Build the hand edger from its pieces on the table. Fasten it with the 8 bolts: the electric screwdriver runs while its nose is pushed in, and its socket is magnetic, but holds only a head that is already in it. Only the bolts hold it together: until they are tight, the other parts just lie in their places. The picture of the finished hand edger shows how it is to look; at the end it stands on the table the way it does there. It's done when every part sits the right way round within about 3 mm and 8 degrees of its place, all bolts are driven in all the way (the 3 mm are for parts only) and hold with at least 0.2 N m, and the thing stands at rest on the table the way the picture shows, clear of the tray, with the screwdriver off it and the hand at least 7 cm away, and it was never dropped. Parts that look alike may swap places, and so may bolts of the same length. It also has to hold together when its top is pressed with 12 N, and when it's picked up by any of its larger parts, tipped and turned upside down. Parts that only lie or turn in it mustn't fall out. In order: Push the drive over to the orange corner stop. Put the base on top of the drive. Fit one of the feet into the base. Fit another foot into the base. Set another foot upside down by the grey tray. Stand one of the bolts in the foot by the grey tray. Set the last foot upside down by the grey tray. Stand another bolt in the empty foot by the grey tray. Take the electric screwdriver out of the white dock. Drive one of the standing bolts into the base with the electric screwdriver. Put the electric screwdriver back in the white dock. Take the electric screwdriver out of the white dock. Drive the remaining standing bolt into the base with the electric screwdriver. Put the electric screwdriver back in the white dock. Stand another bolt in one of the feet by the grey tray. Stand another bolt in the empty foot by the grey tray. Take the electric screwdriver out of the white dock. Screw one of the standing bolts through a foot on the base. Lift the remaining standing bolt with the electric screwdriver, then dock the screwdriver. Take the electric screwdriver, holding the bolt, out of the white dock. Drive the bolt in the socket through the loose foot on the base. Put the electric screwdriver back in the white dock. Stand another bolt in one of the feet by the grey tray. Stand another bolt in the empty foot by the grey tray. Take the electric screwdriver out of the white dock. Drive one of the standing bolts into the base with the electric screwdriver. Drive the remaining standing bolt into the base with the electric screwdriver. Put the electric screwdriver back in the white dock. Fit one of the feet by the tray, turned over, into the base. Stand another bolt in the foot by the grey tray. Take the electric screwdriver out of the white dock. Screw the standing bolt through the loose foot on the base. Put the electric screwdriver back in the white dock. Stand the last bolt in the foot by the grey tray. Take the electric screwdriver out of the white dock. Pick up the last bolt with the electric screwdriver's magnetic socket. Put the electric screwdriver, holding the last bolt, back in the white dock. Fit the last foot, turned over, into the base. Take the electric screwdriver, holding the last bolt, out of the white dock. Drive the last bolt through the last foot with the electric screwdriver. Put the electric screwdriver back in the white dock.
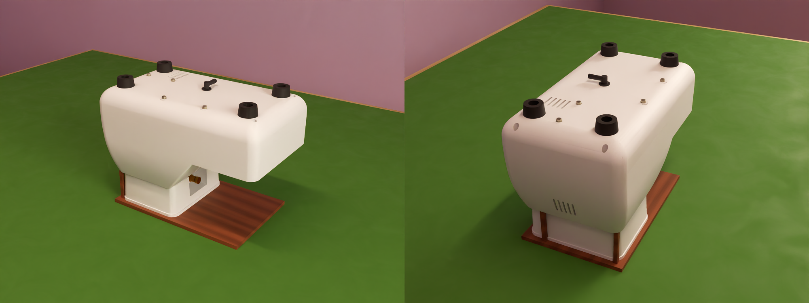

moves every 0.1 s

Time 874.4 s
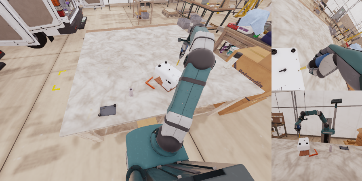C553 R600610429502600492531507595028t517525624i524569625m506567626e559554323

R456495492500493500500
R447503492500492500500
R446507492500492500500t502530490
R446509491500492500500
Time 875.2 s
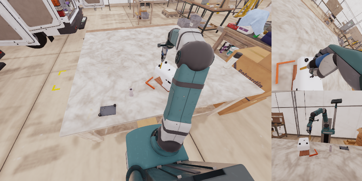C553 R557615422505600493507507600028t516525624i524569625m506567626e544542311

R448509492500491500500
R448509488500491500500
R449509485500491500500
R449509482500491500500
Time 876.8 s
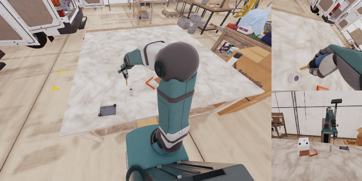C553 R478635386509600497449507586028t515525624i524569625m506567626e524536296

R457511466500489501500
R456513468500489501500
R456514468499489500500
R457514468499489500500
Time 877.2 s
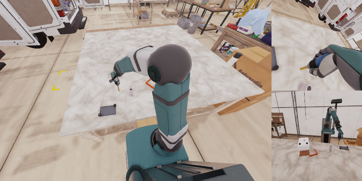C553 R460641373509600498436507576028t515525624i524569625m506567626e519537294

R459513466500489500500
R462512463500489501500
R463511460500489501500
R464512459500489500500
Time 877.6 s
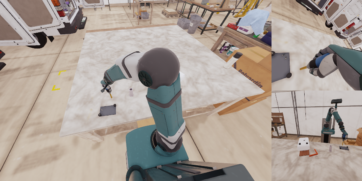C553 R445646360509600500425507566028t515525624i524569625m506567626e513538293

R464512459500488500500
R465512458500489500500
R465511459500489500500
R466511460500489500500
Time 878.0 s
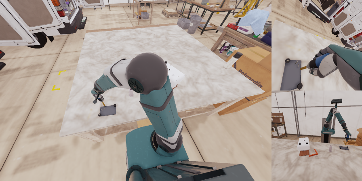C553 R429652341510600502414508550028t515525624i524569625m506567626e506540291

R469511464500490501500
R477508472500493501500
R485504481499496500500
R492501490
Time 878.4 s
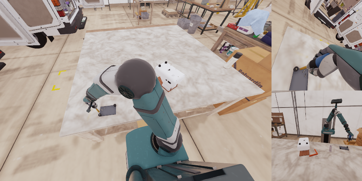C553 R419656330509600502409508540028t515525624i524569625m506567626e500542289

hold
hold
hold
hold
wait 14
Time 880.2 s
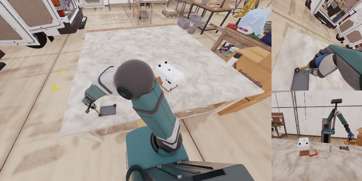C553 R418656329509600502409508540028t515525624i524569625m506567626e499542289

R501504499501499500500
R501510498
R501513497501499501500
R501511497
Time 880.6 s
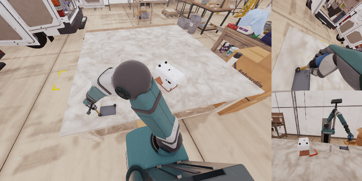C553 R419660328509600503408507539028t515525624i524569625m506567626e497543289

R501509497
R500507499
R499503500
R500500500500500500500
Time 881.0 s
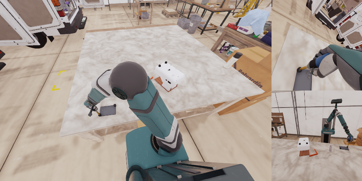C553 R419664328508600503408506538028t515525624i524569625m506567626e496545290

Rm499486494
Rt503529490
hold
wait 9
R501500500
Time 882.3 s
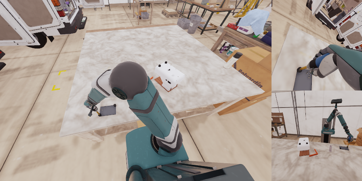C553 R419664328508600503408506538028t515525624i524569625m505567626e496545290

R502502499
R502503499
R501504499
hold
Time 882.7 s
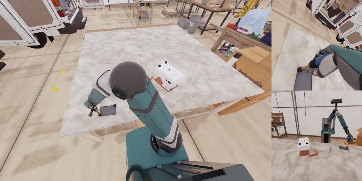C553 R419664328508600503408506538028t515525624i524569625m505567626e495545291

R500503500m501487495
R501503500
R501504500
hold
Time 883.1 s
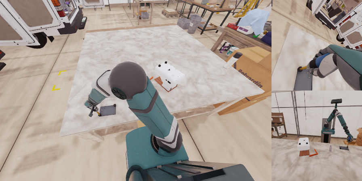C553 R419665328508600503408506538028t515525624i524568625m506567626e495545291

R500503500
R500503500
R500504500
R500504500
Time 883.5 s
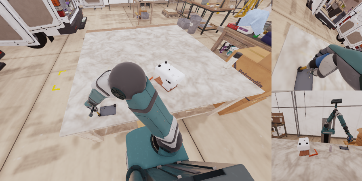C553 R419665328508600503408506538028t514525624i524568625m507567626e494545291

R500504500
R501504500t504529490
hold
R501504499
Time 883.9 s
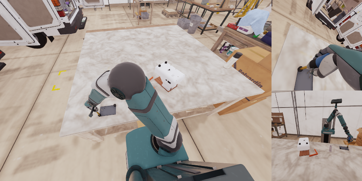C553 R419666328508600503408506538028t514525624i524568625m507567626e494545291

hold
R502504500
R502505500t505529490
hold
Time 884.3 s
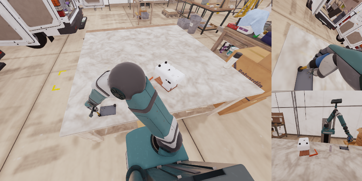C553 R419666328508600504408506538028t515525624i524568625m507567626e494545291

R501504501
R501505501
hold
hold
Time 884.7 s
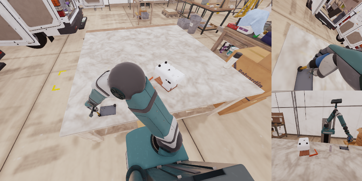C553 R419666328508600504408506538028t515525624i524568625m507567626e494546291

hold
hold
R501505500
hold
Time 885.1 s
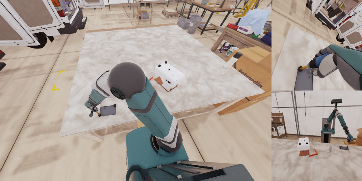C553 R419666328508600504408506538028t515525624i524568625m507567626e494546291

hold
hold
hold
hold
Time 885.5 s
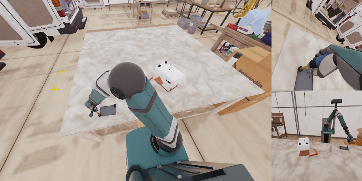C553 R419666328508600504408506538028t515525624i524568625m507567626e494546291

hold
hold
hold
hold
